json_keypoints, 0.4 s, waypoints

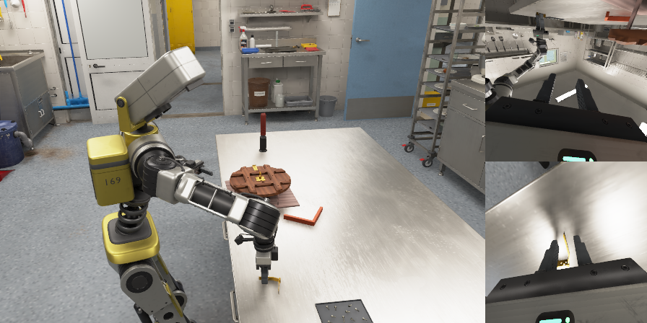R 353 -244 16, 3 -2 -100, 47 88 0, 30. L 320 294 150, 38 -92 7, 91 38 16, 40. Base. Camera -93 -1189 926, 33 84 -42, 93 -37 -1
{"right": {"points": [349.8, -242.2, 136.1, 341.8, -266.3, 16.2, 365.0, -222.4, 16.1]}, "left": {"points": [275.0, 404.6, 141.8, 347.4, 305.3, 154.9, 293.2, 282.4, 145.1]}, "base": [0.0, 0.0, 0.000]}

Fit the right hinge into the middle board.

{"right": {"points": [349.7, -242.2, 134.1, 341.8, -266.3, 14.2, 365.0, -222.3, 14.1]}, "left": {"points": [275.2, 404.8, 141.9, 347.6, 305.4, 155.0, 293.4, 282.5, 145.2]}}
